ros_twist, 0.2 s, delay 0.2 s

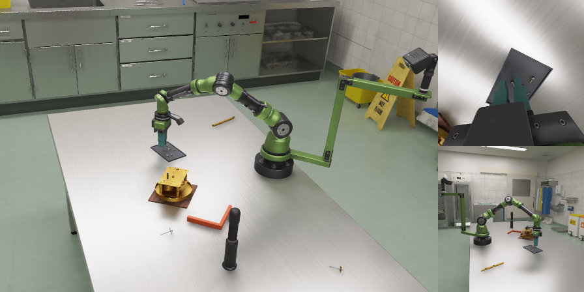R 97 -495 45, 0 0 -100, -99 -13 0, 14. Camera 1715 333 1079, -82 -28 -50, -36 93 7

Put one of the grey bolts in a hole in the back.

twist: {linear: {x: 0.002, y: -0.001, z: -0.050}, angular: {x: 0.00, y: 0.00, z: 0.06}}
gripper: {position: 0.014}
